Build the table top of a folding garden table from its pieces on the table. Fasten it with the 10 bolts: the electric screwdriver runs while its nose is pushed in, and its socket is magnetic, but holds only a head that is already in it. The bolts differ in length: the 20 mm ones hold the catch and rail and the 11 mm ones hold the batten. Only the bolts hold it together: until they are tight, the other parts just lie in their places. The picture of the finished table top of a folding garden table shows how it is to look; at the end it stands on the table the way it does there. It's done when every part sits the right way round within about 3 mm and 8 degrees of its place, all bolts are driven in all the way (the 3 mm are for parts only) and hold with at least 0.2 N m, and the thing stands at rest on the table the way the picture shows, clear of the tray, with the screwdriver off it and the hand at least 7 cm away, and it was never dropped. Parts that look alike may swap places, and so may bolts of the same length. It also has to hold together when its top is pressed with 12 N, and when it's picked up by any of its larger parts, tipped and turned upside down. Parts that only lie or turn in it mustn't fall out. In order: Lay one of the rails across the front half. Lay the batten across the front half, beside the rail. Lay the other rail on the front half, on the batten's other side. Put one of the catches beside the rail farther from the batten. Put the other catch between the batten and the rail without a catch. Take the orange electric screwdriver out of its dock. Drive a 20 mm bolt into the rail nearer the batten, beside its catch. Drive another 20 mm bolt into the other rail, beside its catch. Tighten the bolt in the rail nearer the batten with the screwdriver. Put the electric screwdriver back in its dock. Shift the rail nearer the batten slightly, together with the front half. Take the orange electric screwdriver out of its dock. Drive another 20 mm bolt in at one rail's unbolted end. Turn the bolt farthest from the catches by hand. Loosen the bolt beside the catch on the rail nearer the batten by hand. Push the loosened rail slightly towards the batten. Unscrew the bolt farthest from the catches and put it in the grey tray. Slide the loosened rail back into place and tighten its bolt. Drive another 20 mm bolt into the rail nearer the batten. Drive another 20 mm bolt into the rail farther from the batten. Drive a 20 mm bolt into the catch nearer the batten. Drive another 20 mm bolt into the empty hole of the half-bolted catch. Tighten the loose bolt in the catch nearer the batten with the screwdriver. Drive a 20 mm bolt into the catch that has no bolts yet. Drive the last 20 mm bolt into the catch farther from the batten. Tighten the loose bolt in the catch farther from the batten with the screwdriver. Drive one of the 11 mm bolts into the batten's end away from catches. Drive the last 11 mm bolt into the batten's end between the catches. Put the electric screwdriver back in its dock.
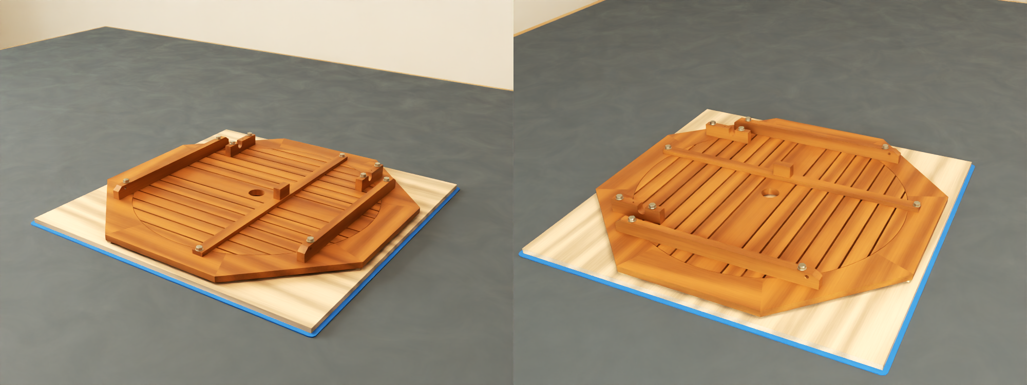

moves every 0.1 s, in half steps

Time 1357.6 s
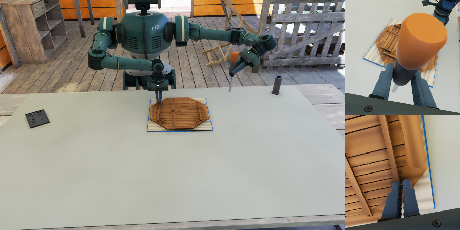C535 R478696568500600500400500499005e406626557 L572641551422561484479498598029e593624632

R498500500500490500500
R498500500500478500500
R498500500500470500500
R500500502500470500500
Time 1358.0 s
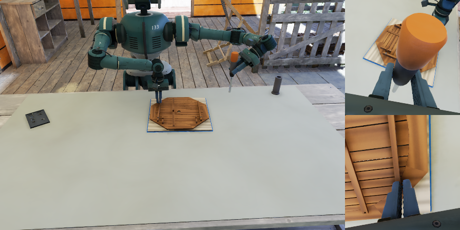C535 R478696568500600500401500485005e406626557 L572641551422561484479498598029e593624632

R498500502500470500500
R500500500500468500500
R500500500500468500500
R500500500500470500506
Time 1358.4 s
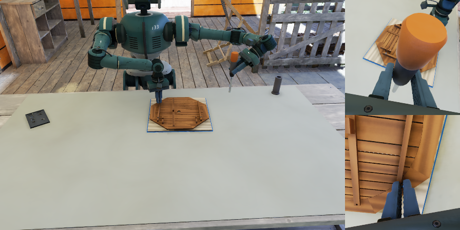C535 R479696568501600500407500463005e406625557 L572641551422561484479498598029e593624632

R500500500500470500500
R500500500500470500500
R500500500500470500500
R500500500500470500500
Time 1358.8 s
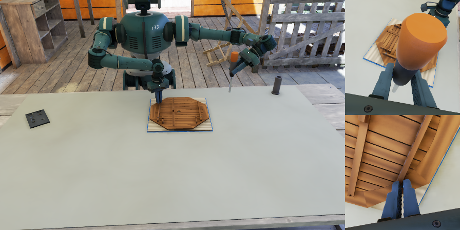C535 R479696568501600500418501443005e406625557 L572641551422561484479498598029e593624632

R500500500500470500500
R498500500500470500500
R500500500500502500500
hold
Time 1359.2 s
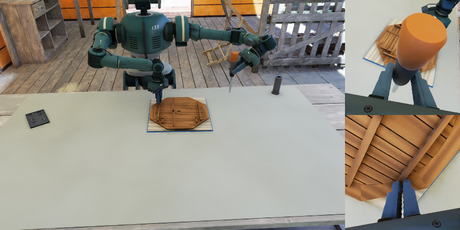C535 R479696568501600500427501432005e406624557 L572641551422561484479498598029e593624632

hold
hold
hold
R500500500500500500514
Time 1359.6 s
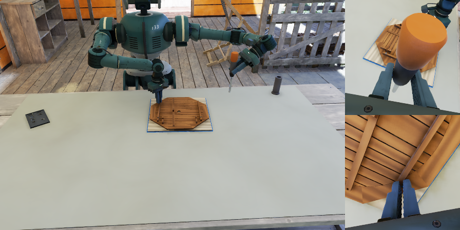C535 R479696568501600500425501434005e407624557 L572641551422561484479498598029e593624632

R500500500500500500506
hold
hold
hold
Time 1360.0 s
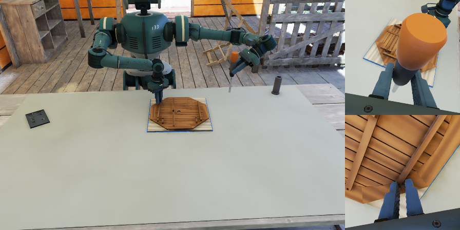C535 R479696568501600500425501434011e407624557 L572641551422561484479498598029e593624632

hold
hold
hold
hold
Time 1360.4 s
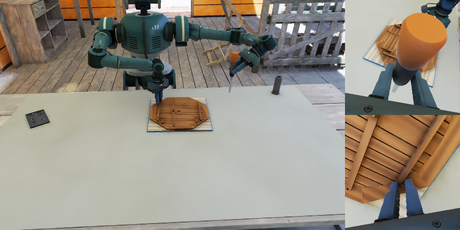C535 R479696568501600500425501434011e407624557 L572641551422561484479498598029e593624632

hold
hold
hold
hold
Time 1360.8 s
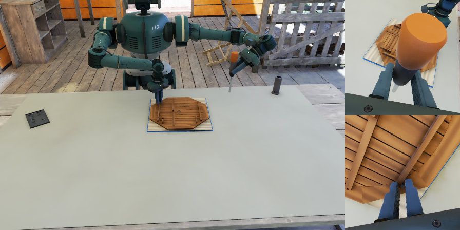C535 R479696568501600500425501434011e407624557 L572641551422561484479498598029e593624632

hold
hold
R500500500500512500500
R500500500500530500500
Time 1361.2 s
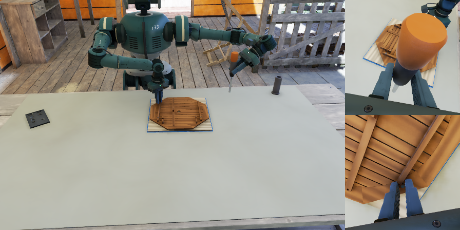C535 R479696568501600500423501437011e407625557 L572641551422561484479498598029e593624632

R498500502500542500500
R498500502500546500500
R500500502500546500500
R500500500500546500500
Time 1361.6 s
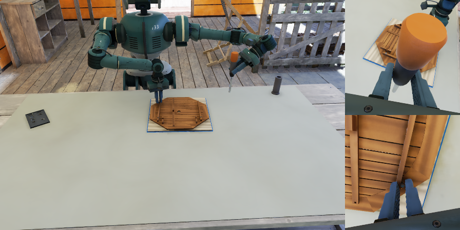C535 R478696568501600500406501466011e406625557 L572641551422561484479498598029e593624632

R500500500500534500500
R500500500500516500500
hold
hold
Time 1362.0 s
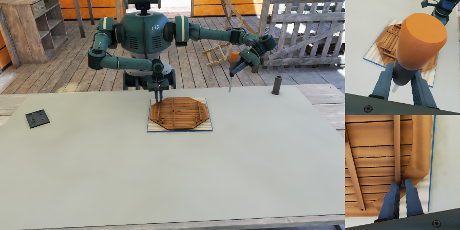C535 R478696568501600500402501481011e406626557 L572641551422561484479498598029e593624632

hold
hold
hold
hold
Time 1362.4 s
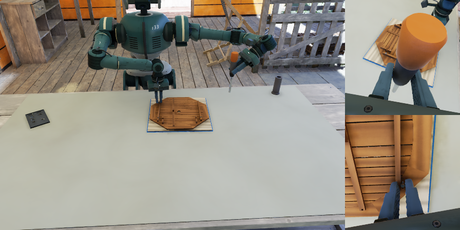C535 R478696568501600500402501481011e406626557 L572641551422561484479498598029e593624632

hold
hold
hold
R500500500500500500496
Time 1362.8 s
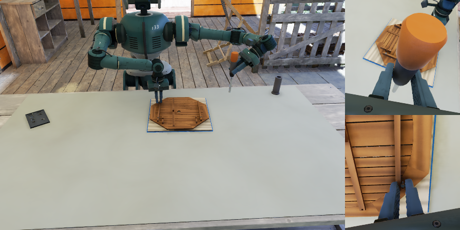C535 R478696568501600500402501481011e406626557 L572641551422561484479498598029e593624632

hold
hold
R500500500500500500497
hold
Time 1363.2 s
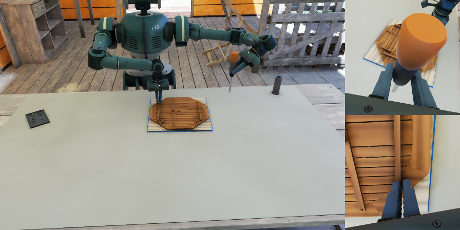C535 R478696568500600500402500481005e406626557 L572641551422561484479498598029e593624632

hold
hold
hold
hold
